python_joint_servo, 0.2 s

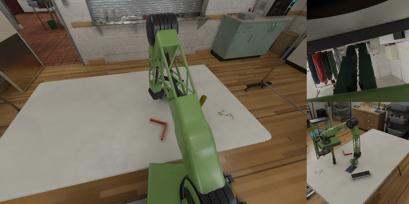R joints -18 54 123 -101 65 -4, 797 16 18, 46 -78 -42, 87 50 0, 6. Torso joints 587. Base. Head 2 48. Camera 20 198 746, 67 2 -74, 3 -100 0
arm.servo_j([-0.319, 0.939, 2.138, -1.757, 1.127, -0.070])
arm.gripper.move(0.006)
torso.move(0.587)
base.move(0.000, 0.000, 0.000)
head.move(0.034, 0.836)

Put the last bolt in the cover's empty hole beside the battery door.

arm.servo_j([-0.309, 0.889, 2.104, -1.709, 1.014, -0.112])
arm.gripper.move(0.000)
